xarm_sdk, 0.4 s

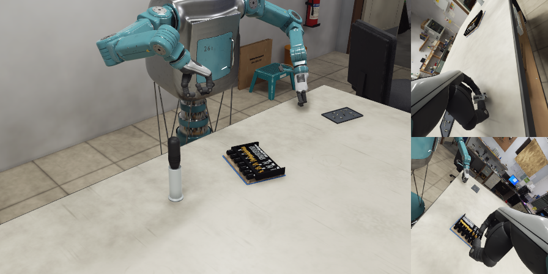R 495 -406 268, 1 0 -100, 34 94 0, 7, tips 18 31 107, 18 63 108, 6 44 74. L 417 276 6, 16 15 -98, -67 74 1, 2, tips 18 -34 106, 20 -58 108, 7 -45 63. Base. Camera 1448 -1246 823, -65 59 -48, 67 74 0
right.set_servo_cartesian([494.8, -405.6, 267.8, -180.0, 0.3, 160.2])
right.set_gripper_position(62)
right.move_thumb(17.7, 31.3, 106.5)
right.move_index(18.0, 63.0, 107.5)
right.move_middle(6.1, 43.6, 74.1)
left.set_servo_cartesian([416.9, 275.6, 6.4, 179.6, 12.6, -137.8])
left.set_gripper_position(21)
left.move_thumb(17.6, -34.0, 105.8)
left.move_index(19.7, -57.7, 107.8)
left.move_middle(6.7, -44.9, 62.6)
base.move(0.0, 0.0, 0.0)

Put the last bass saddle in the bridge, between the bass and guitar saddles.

right.set_servo_cartesian([494.8, -405.6, 267.5, -180.0, 0.3, 160.2])
right.set_gripper_position(59)
right.move_thumb(17.8, 31.2, 106.5)
right.move_index(18.0, 62.6, 108.2)
right.move_middle(6.6, 43.8, 74.2)
left.set_servo_cartesian([415.5, 273.6, 3.5, 179.5, -17.2, -137.4])
left.set_gripper_position(0)
left.move_thumb(18.6, -39.0, 103.7)
left.move_index(19.6, -50.8, 104.7)
left.move_middle(6.7, -44.9, 63.0)
